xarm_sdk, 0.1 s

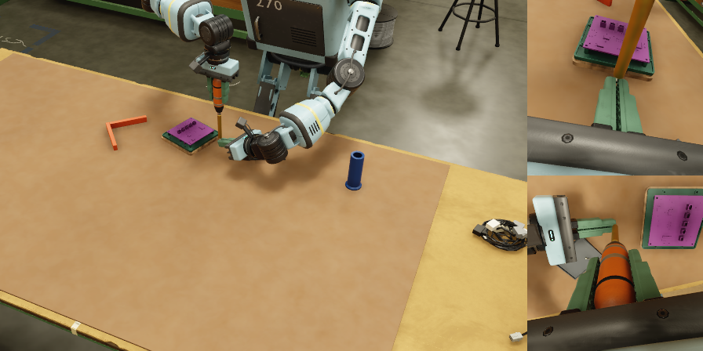R 525 -29 212, 0 0 -100, -7 -100 0, 31. L 529 -17 54, -28 -89 -37, -96 30 0, 2. Base. Camera 1856 671 1161, -71 -30 -64, -40 92 2
right.set_servo_cartesian([524.9, -28.8, 211.6, 180.0, 0.0, -4.0])
right.set_gripper_position(237)
left.set_servo_cartesian([528.6, -17.1, 53.6, 179.6, -68.1, -106.9])
left.set_gripper_position(12)
base.move(0.0, 0.0, 0.0)

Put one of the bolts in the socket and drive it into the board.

right.set_servo_cartesian([524.9, -29.2, 211.3, 179.9, 0.0, 0.4])
right.set_gripper_position(0)
left.set_servo_cartesian([528.6, -17.1, 54.8, 180.1, -68.6, -107.3])
left.set_gripper_position(0)
